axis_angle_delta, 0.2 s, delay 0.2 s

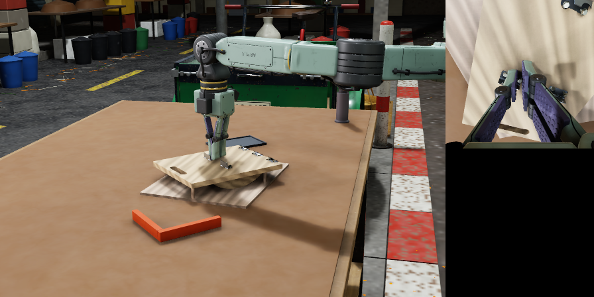R 800 146 63, 0 0 -100, -92 39 0, 6. Base. Camera 386 1511 483, 27 -92 -28, -96 -27 -2

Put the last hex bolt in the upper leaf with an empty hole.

position: -0.1 -0.1 -0.1; gripper: 0.0
base: 0.0 0.0 0.0
